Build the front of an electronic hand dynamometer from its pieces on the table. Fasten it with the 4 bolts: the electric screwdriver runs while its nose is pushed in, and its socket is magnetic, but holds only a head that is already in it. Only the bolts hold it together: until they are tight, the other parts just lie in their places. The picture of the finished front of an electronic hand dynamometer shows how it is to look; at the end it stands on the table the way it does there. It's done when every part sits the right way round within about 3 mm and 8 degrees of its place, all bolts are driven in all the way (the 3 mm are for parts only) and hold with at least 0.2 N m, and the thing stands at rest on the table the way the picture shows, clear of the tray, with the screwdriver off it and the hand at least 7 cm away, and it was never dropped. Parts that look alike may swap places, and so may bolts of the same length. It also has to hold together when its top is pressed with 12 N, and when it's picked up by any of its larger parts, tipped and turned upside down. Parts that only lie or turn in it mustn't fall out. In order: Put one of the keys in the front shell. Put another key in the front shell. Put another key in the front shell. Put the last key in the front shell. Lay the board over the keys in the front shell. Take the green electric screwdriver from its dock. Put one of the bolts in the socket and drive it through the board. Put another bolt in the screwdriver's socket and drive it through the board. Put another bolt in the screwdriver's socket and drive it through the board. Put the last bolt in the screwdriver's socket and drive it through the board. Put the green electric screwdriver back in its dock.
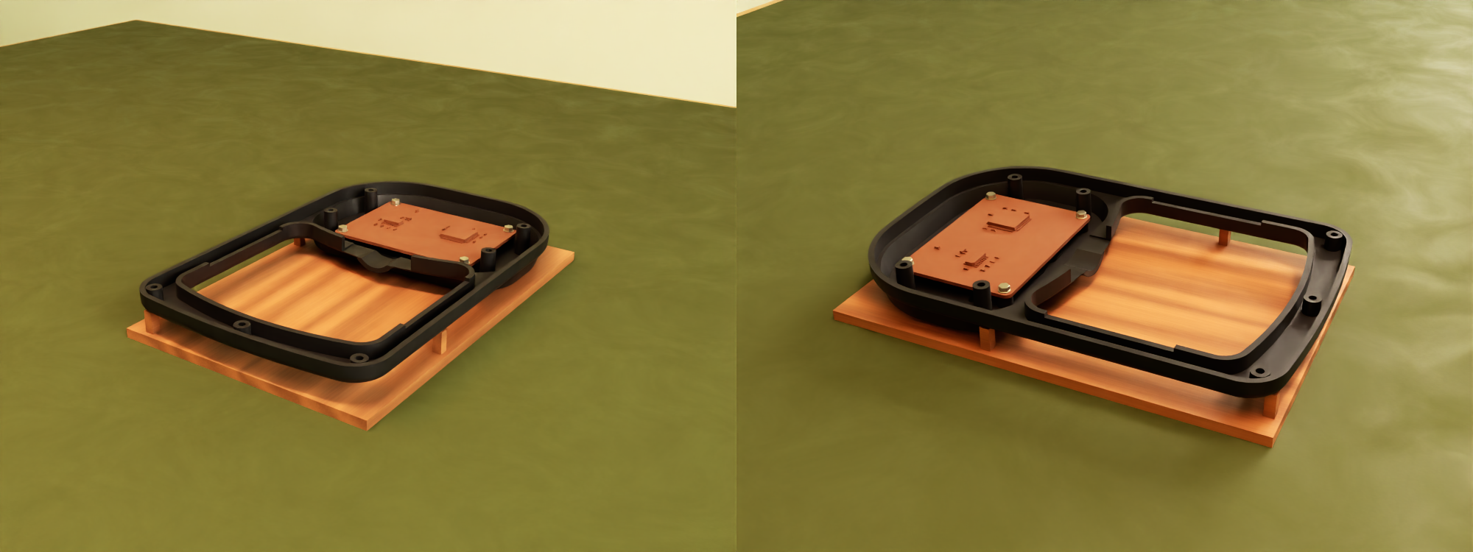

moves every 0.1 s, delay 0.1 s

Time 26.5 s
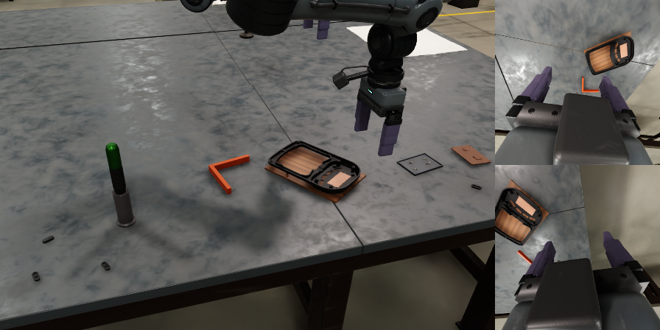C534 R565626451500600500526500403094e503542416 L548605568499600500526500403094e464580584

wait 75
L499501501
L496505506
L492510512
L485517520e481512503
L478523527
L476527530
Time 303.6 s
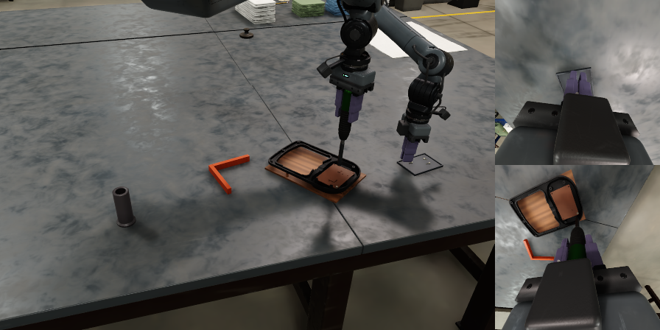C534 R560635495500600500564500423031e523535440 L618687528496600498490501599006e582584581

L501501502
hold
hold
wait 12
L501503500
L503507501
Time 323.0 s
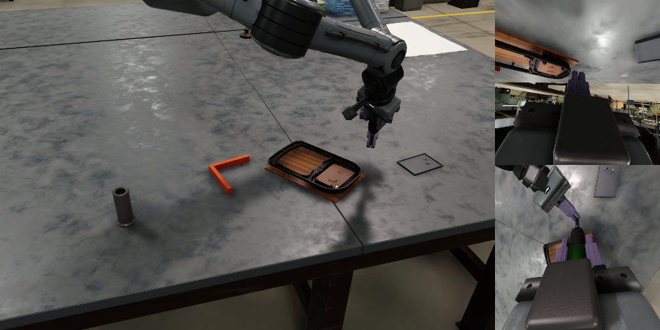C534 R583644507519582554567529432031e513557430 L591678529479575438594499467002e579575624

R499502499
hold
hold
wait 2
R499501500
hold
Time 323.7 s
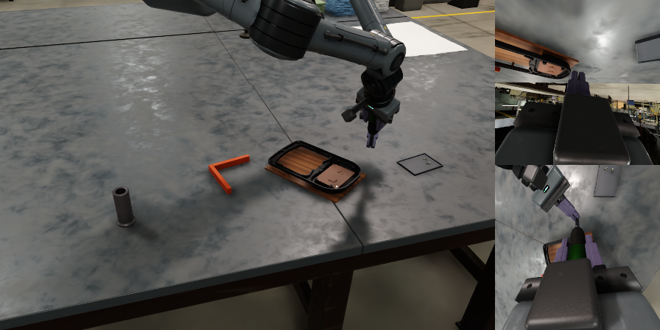C534 R583645507520582554567529432031e513558429 L591678529479575438594499467002e579575624

hold
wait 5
R500500501
R501500503
R501501503499499501500
R501501503499497499500
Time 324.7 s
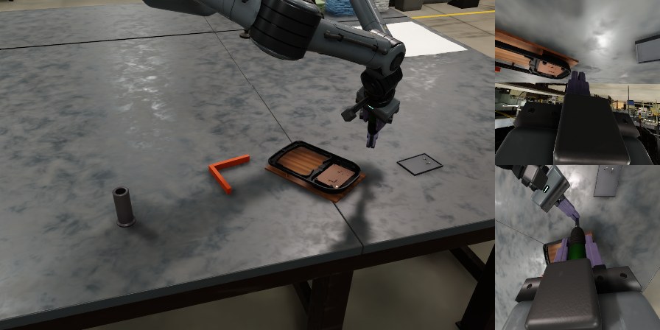C534 R583645508519582554567529432031e513557430 L591678529479576438594499467002e579575624

R500501502499493496500
R500500502498489494500
R500500502497487492500e505492503
R500500502497485491500
R499500502497485491500
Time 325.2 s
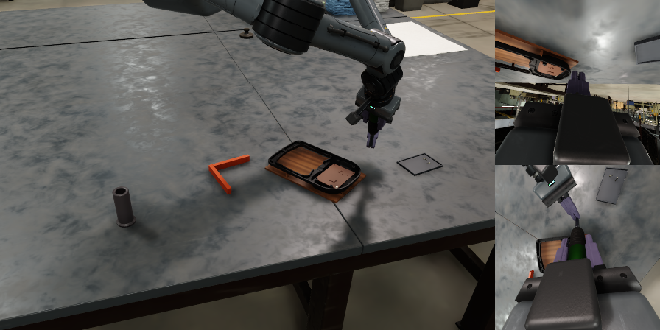C534 R583645508519582554582516445031e514555430 L591678529479576438594500467001e579575624

R499500502497485491500
R500501502497484490500
R500501502497484490500
R500500502497484491500
R500500501497484491500
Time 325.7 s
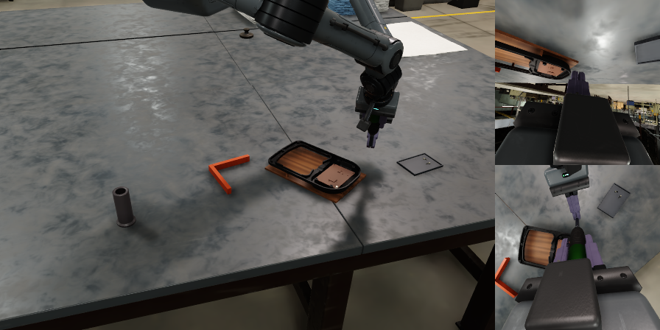C534 R583645508520582554595497470031e516552431 L591678529479576438594500467001e579575624

R500500501497485491500e505491504
R500500501497485491500
R500500502497484491500
R500500502497484491500
R499500502497485491500
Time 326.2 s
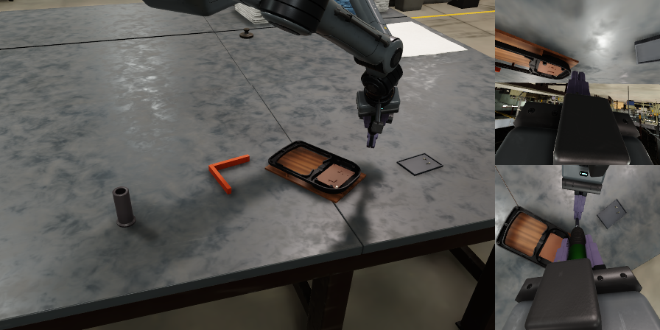C534 R583645508519582554598478498031e517548432 L591678529479576438594500467001e579575624

R499500502497485491500
R500500501498488493500
R500499501499491495500
hold
hold
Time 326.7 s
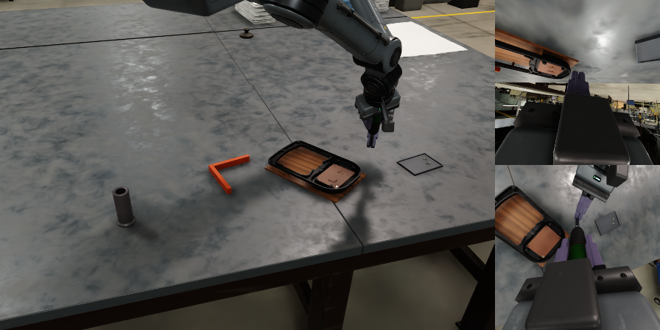C534 R583645508520582554593467517031e518546433 L591678529479575438594499467001e579575624

R500500501500500501500
R500499501501502502500
R500499501502504504500
R500500501502506505500
R500500502502506505500
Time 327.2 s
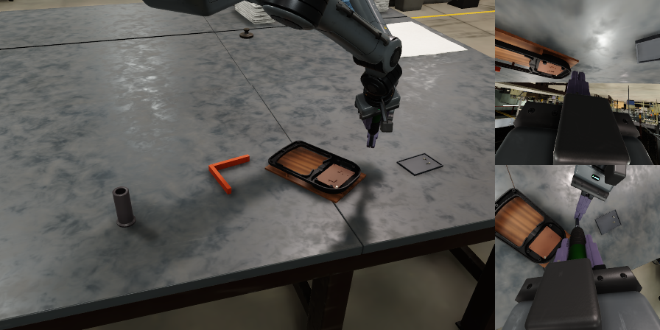C534 R583645508520582553595471510031e518547433 L591678529479575438594499467001e579575624

R500500501502504504500
R500499501501502502500
hold
hold
R500500501
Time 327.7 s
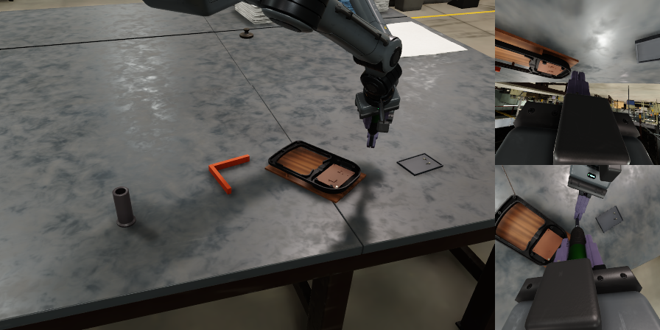C534 R583645508520582553596473505031e517547432 L591678529479575438594499467001e579575624

hold
hold
hold
hold
hold
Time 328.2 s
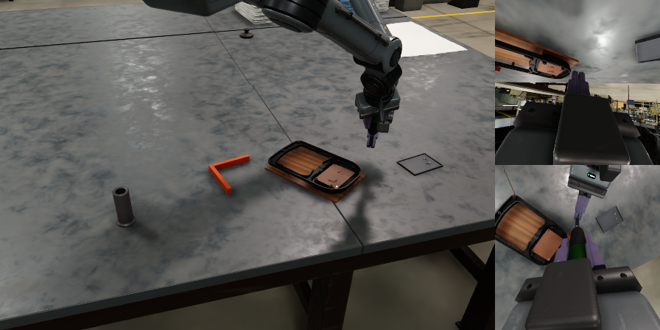C534 R583645508520582553596473505031e517547432 L591678529479575438594499467001e579575624

hold
hold
hold
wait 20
L500500499499500500514
R500499500 L500500499499500500513
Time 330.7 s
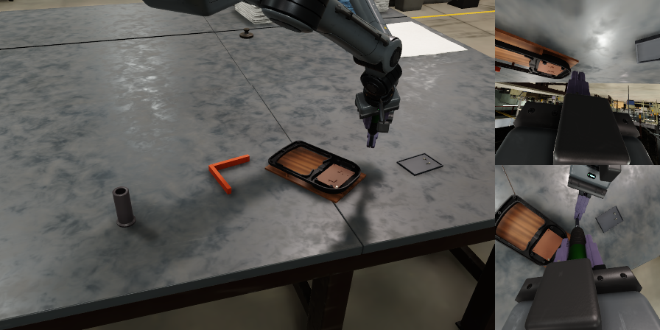C534 R583645508520582553596473505031e517547432 L591678529479575438594499467001e579575624

R500498500
hold
hold
hold
hold
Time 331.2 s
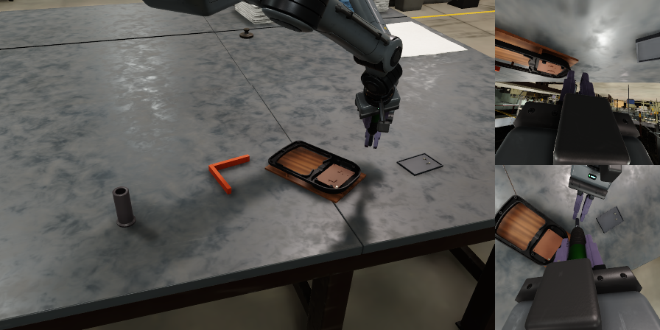C534 R582645508519582554596474506031e517547432 L591678528479575437594499467014e579575624

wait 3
R500499498 L501499503
R499497495e499495498 L503494508501500500500
R498496492 L504490515502500500500e501490511
R498495491e496495494 L504490521506500498500
R497496492 L502492525511500497500e500487514
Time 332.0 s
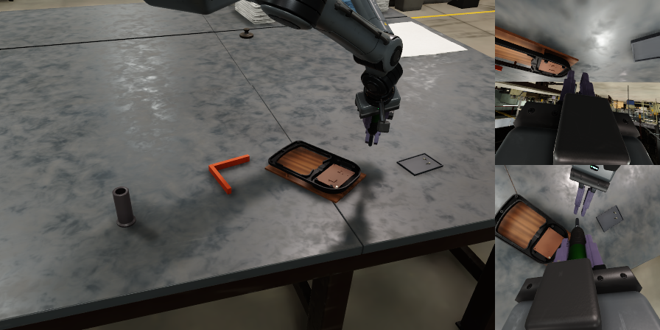C534 R582644505519582554596474506031e516546430 L592675533479577439594499467014e579570628

Re499496497 L501495523514500495500
L498502522517501495500
L498501520518501494500
L498502519518500494500
L498502520518500494500
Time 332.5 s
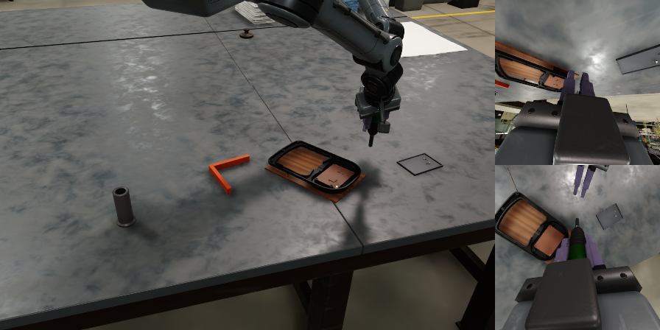C534 R582643504519582554596474506031e516545430 L592674546488592464594499467014e581566629

L498501520518500495500
L498501519518500495500
L498502518517500495500
L498501514513500496500
L498500509508500497500
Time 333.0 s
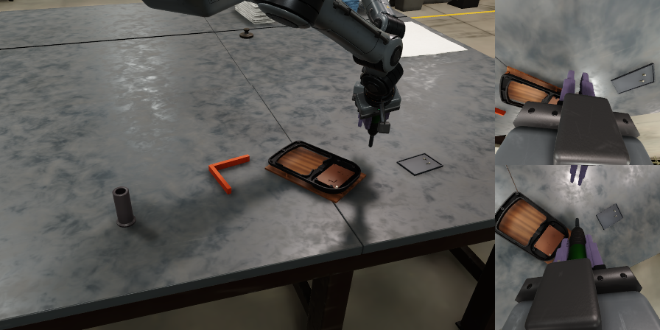C534 R581643504519582554596474506031e516545430 L591674556498600494594500467014e585566622

R500499500 L499500504504500499500
hold
hold
L500500500
hold
